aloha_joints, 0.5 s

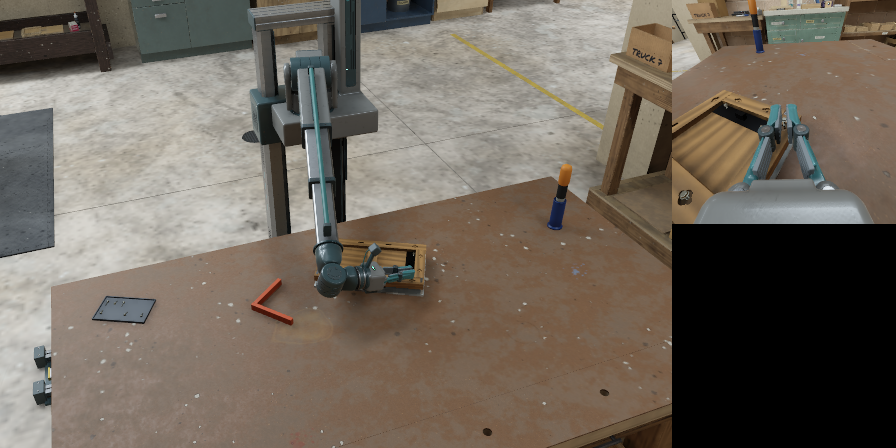R joints 13 73 201 201 76 -101 70, 844 40 76, -3 99 -17, 100 3 0, 6. Torso joints 640. Base. Camera 2134 -567 1209, -79 25 -56, 31 95 -2
[0.227, 1.268, 0.201, 0.201, 1.333, -1.768, 1.226, 0.06, 0.640, 0.000, 0.000, 0.000]

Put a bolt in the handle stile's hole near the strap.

[0.223, 1.256, 0.202, 0.202, 1.339, -1.765, 1.212, 0.00, 0.640, 0.000, 0.000, 0.000]
